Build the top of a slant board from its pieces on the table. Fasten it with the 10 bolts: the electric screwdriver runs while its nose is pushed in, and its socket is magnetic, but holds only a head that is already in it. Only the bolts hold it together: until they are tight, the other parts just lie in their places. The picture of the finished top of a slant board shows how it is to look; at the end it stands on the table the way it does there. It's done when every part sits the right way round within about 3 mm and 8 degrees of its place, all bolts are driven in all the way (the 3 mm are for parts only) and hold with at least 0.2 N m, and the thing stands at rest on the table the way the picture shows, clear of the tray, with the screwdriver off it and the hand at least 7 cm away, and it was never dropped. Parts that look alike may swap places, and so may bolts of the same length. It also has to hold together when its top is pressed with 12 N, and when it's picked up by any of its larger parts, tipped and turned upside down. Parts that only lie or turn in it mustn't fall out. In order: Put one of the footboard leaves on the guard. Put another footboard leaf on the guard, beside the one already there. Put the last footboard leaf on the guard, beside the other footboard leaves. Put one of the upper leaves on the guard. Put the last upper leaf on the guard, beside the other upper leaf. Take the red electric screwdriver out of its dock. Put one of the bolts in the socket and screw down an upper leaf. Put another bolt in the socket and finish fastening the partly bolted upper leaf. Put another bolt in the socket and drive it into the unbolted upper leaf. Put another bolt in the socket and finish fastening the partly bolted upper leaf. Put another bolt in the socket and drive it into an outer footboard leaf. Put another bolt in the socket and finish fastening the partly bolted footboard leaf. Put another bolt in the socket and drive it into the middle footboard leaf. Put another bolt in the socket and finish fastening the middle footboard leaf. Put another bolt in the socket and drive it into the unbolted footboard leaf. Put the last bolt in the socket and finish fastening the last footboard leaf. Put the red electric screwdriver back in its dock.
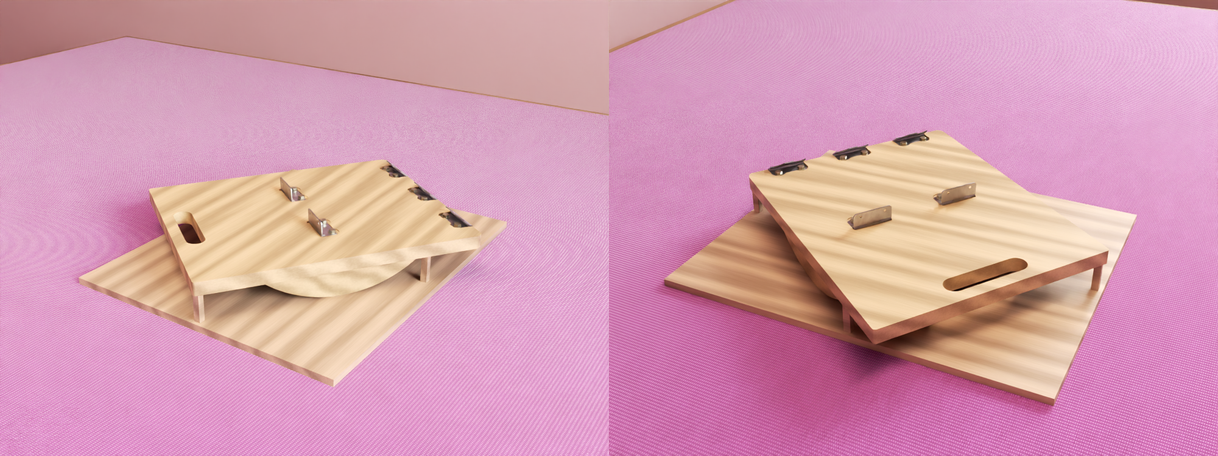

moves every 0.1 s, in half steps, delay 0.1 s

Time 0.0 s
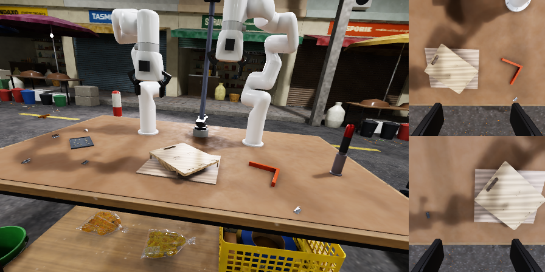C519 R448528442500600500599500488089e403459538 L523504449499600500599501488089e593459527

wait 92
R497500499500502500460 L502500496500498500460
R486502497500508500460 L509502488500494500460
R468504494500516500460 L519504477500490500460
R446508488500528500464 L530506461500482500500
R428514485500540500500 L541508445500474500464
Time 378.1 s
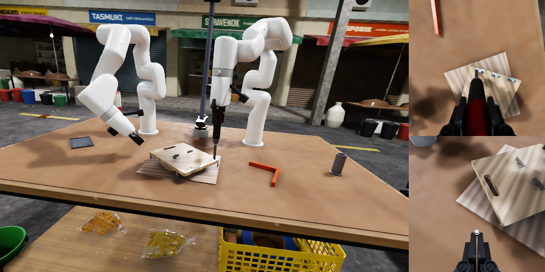C519 R433581452559576527542500409002e409463513 L517545432500600499453499412029e580458515

hold
hold
hold
hold
hold
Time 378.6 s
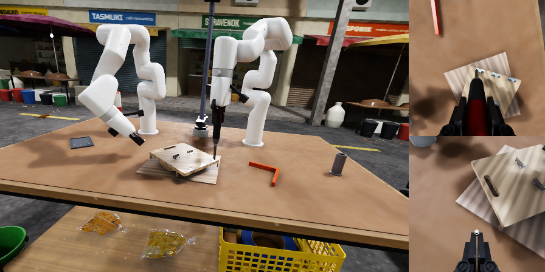C519 R433581452560575527542500409002e409463513 L517545432500600499453499412029e580458515

hold
hold
hold
hold
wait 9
L501504502499498498500
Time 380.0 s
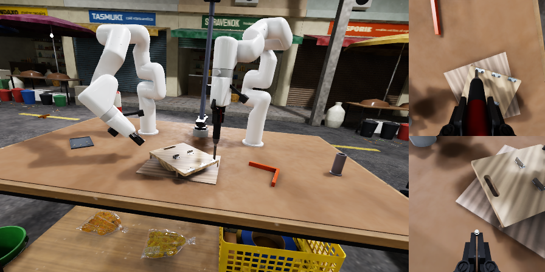C519 R433581452560575527542500409002e409463513 L517545432500600499453499412029e580458515

L500500500499492498500
L500496500500492500500
L502492499500496500500
L500490500
L499490498
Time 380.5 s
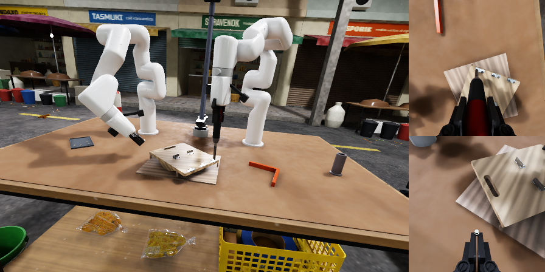C519 R433581452560575527542500409002e409463513 L517544432500600498457499410029e580458516

hold
hold
hold
hold
L500496500
L500488500
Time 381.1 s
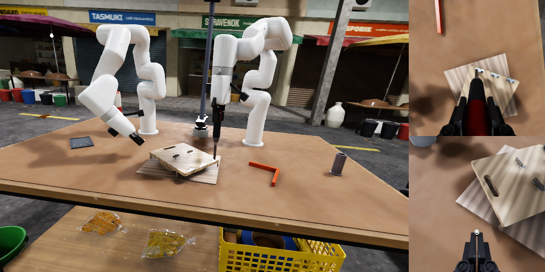C519 R433581452560575527542500409002e409463513 L517543432500600499457499410029e580458516

L498480501500502500500
L487468506499508503500
L475464513499516505500
L453460523494528509500
L437464531492540510500
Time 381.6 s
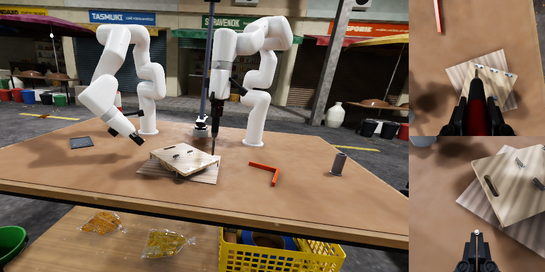C519 R433581452560575527542500409002e409463513 L514537433498600498451497413029e581458517

L423470539491548512500
L416474543488552514500
L415480544485552514500
L413486545484554512500
L412490544482554513500
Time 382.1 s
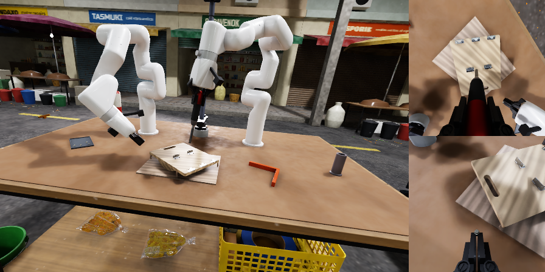C519 R433581452560575527542500409002e409463513 L494530444485598491420482443029e583458520

L411494546481552511500
L408498549478552511500
L413502545478550511500
L421508539480544510500
L427516534479538508500
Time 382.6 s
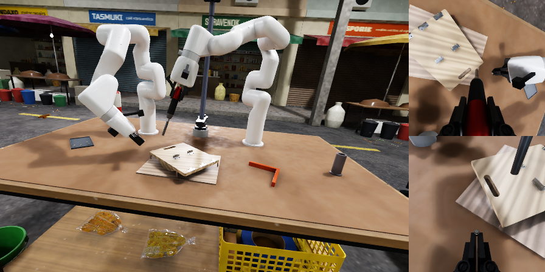C519 R433581452560575527542500409002e409463513 L470529457469594485406468492029e579458519

L446518523484526505500
L463520513490518503500
L478516502495508503500
L490512499
L497506499
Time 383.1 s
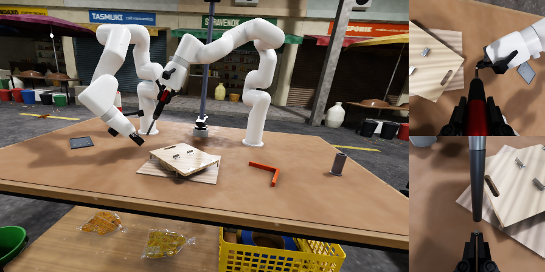C519 R433581452560575527542500409002e409463513 L457533463461590482408464518029e573458517

hold
L501498497
hold
hold
hold
hold
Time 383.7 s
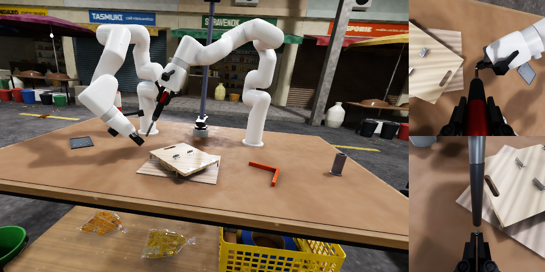C519 R433581452560575527542500409002e409463513 L456534462461590482408464518029e573458516

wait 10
L497504499
L492514498
L492518498
L493512497
R499498498 L496506498
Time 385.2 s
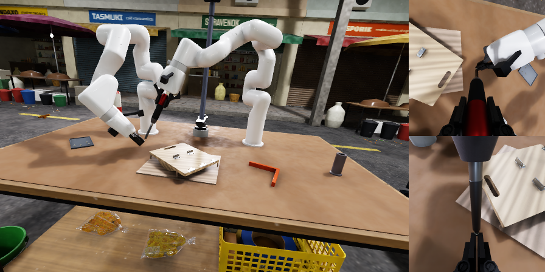C519 R433581452560575527542500409002e409463513 L455537462461590482408464518029e571458515

L497504499
L499504498
hold
L500502500504488502500
L500502500511468507500
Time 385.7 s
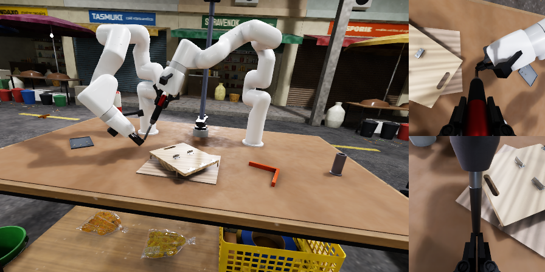C519 R433581451560576527541500409002e409463513 L454538461461590481408464517029e570459515

L501502502518454510500
R501498502 L502500499521452511500
L500500500521452511500
L498500501520450509500
L500502500520450509500
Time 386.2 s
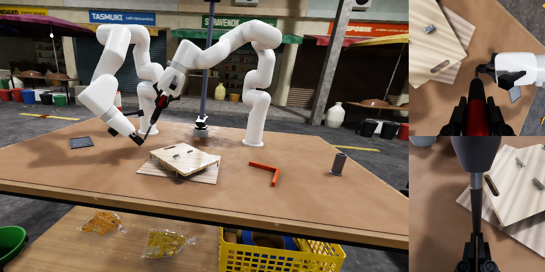C519 R433581452560576527542500409002e409463513 L454538462461590481415457471029e570459515

L501502497521450511500
L502502499521450511500
L498498501520452509500
L500498500520450509500
L500498500521448511500
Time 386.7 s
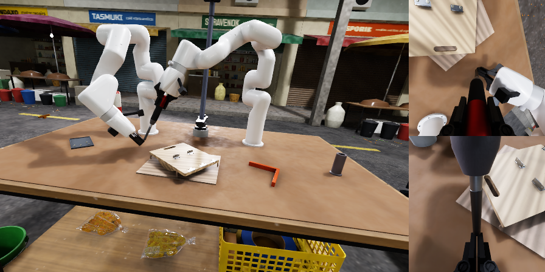C519 R433581452560575527542500409002e409463513 L454539462462590481443460428029e570459515

L500500500514462508500
L500500500505488501500
L499500498500502500500
hold
L500500500
